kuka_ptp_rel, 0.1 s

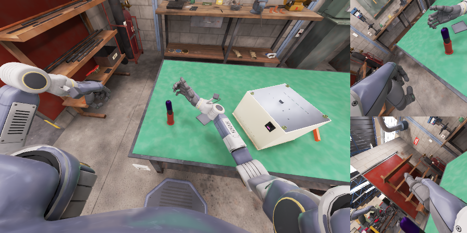R joints 20 32 -47 67 130 -47 -16, 541 73 969, -26 96 12, 95 24 18, 0, tips 65 95 80, 23 80 105, 5 84 111, -13 78 106, -32 68 91. L joints 90 70 -63 112 80 -84 -2, 410 366 992, 0 0 -100, -96 27 0, 6, tips 18 -32 106, 18 -62 108, 6 -43 74, -10 -40 66, -21 -39 59. Torso joints 532. Base. Camera 105 11 1383, 57 7 -82, 13 -99 0

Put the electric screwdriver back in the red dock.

R: PTP_REL {A1 0.01, A2 0.55, A3 0.19, A4 -0.28, A5 0.02, A6 -0.21, A7 0.41}
L: GRIP(5.8)
